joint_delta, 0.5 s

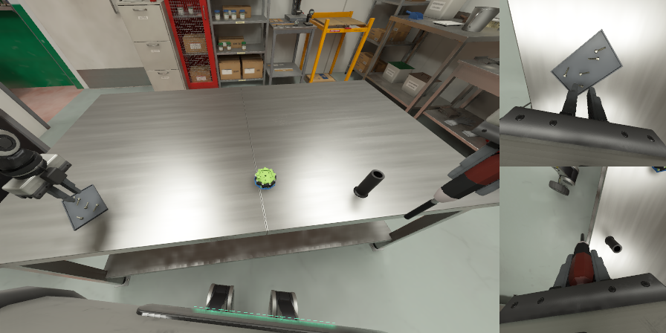R joints 103 86 -85 123 101 -105 -87, 317 -362 287, 0 0 -100, 81 58 0, 30. L joints 82 91 -104 87 91 -67 -92, 326 564 82, 0 0 -100, 100 5 0, 18. Torso joints 413. Base. Head 5 50. Camera 117 7 521, 64 6 -77, 9 -100 0

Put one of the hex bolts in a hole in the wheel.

R501500501500501499501490 L469496502489512528790500
